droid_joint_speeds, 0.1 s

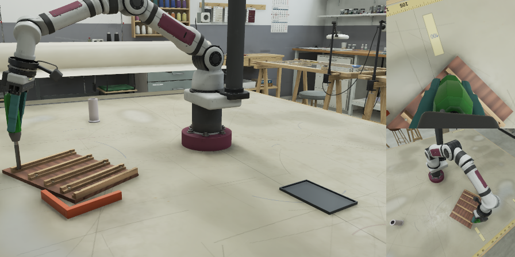R joints -6 52 59 -25 65 14, 580 30 138, 23 -9 -97, -37 -93 0, 29. Camera 574 1058 379, -43 -87 -26, -90 44 0

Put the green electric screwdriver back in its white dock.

[0.00, -0.03, -0.03, -0.01, 0.06, -0.03, 1.00]
